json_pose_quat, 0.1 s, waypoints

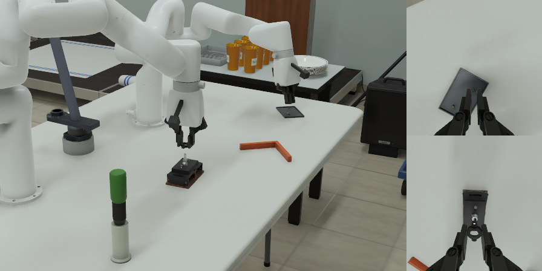R 407 -15 131, -1 0 -100, -99 -16 1, 24. L 471 664 73, 26 -11 -96, -38 -93 0, 9. Camera 1199 -1410 786, -43 82 -37, 88 47 2
{"right": {"position": [0.407, -0.015, 0.131], "rotation": [0.003, 0.763, -0.646, -0.006], "gripper": 0.024}, "left": {"position": [0.471, 0.664, 0.073], "rotation": [0.029, 0.972, -0.190, 0.137], "gripper": 0.009}}

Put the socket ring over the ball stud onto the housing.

{"right": {"position": [0.405, -0.009, 0.118], "rotation": [-0.001, 0.751, -0.660, -0.006], "gripper": 0.000}, "left": {"position": [0.471, 0.663, 0.074], "gripper": 0.010}}
